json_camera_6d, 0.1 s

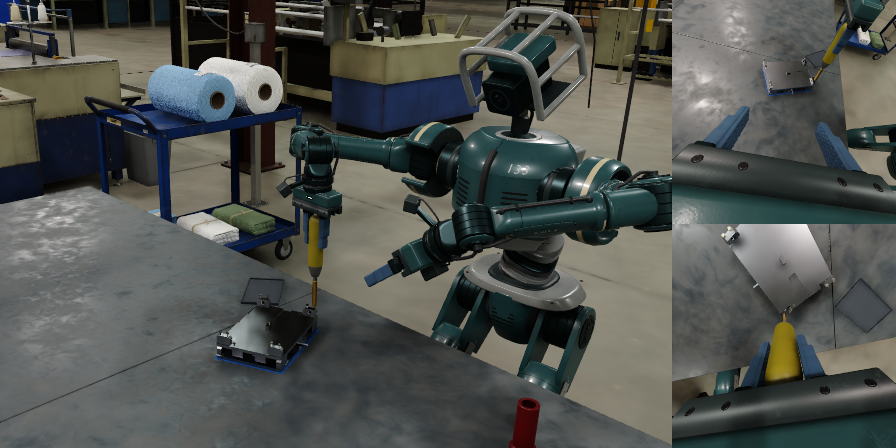R -45 37 1609, -4 94 35, -73 -27 64, 34. L 97 86 1291, -59 39 71, 69 -23 69, 90. Base. Camera 816, 3 -94 -34
{"right": {"position": [-0.045, 0.037, 1.609], "rotation": [-0.687, 0.229, -0.689, -0.725, -0.265, 0.635], "gripper": 0.034}, "left": {"position": [0.097, 0.086, 1.291], "rotation": [-0.432, -0.892, 0.134, 0.685, -0.227, 0.692], "gripper": 0.090}, "base": [0.000, 0.000, 0.000]}

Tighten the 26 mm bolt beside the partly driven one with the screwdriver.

{"right": {"position": [-0.045, 0.040, 1.610], "rotation": [-0.687, 0.228, -0.690, -0.726, -0.264, 0.635], "gripper": 0.000}, "left": {"position": [0.097, 0.086, 1.291], "rotation": [-0.435, -0.891, 0.134, 0.684, -0.230, 0.692], "gripper": 0.090}, "base": [0.000, 0.000, 0.000]}
